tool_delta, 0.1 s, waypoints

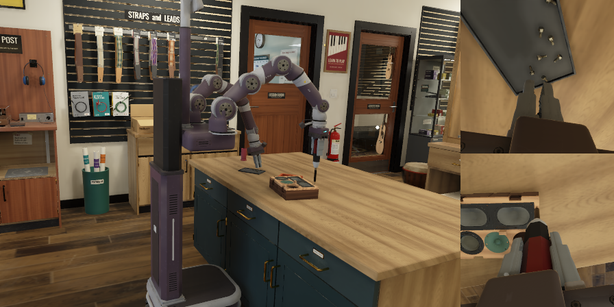R 427 320 1737, 0 100 0, 39 0 -92, 32. L 192 507 2232, 22 97 -6, 87 -17 47, 9. Base. Camera 554, 1 19 98, 100 -3 0

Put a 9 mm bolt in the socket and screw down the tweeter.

R500500506500500498468 L519506505498490469510 B500500500
